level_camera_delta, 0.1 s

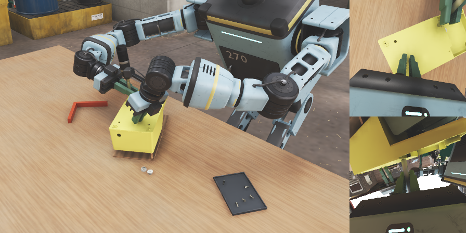R -138 503 1016, 84 29 -46, 49 -7 87, 11. L -112 530 892, -36 86 36, 71 0 70, 8. Base. Camera 656, 0 51 86, 100 0 0

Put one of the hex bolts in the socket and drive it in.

R497501498501483501489 L500513500500500498501 B500500500
